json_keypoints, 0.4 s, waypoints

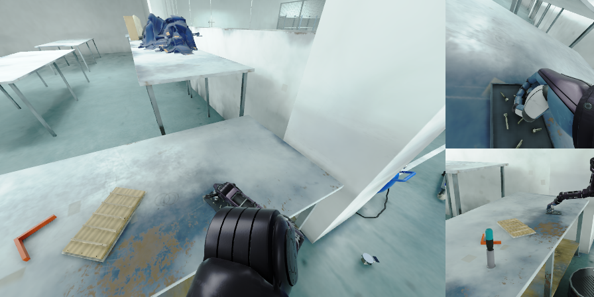R 277 -511 2, 19 10 -98, 47 -88 0, 0, tips 15 32 90, 16 43 91, 6 37 58, -8 34 51, -18 33 47. Base. Head -70 39. Camera 78 -83 714, 26 -73 -63, -94 -33 0
{"arm": {"points": [253.7, -523.4, 118.9, 272.2, -502.1, 1.9, 281.5, -519.8, 1.8], "thumb": [14.8, 32.3, 89.9], "index": [16.0, 43.2, 91.3], "middle": [5.7, 36.7, 57.8], "ring": [-8.3, 34.1, 51.0], "little": [-18.1, 33.2, 46.7]}, "base": [0.0, 0.0, 0.000], "head": [-1.230, 0.682]}

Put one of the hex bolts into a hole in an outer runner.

{"arm": {"points": [253.0, -524.2, 156.0, 271.7, -502.9, 39.0, 281.0, -520.6, 38.9], "thumb": [14.8, 33.5, 89.3], "index": [16.2, 42.0, 90.8], "middle": [5.6, 36.7, 57.7], "ring": [-8.2, 34.1, 52.0], "little": [-18.0, 33.2, 46.7]}, "base": [-0.1, 0.0, 0.000], "head": [-1.228, 0.682]}
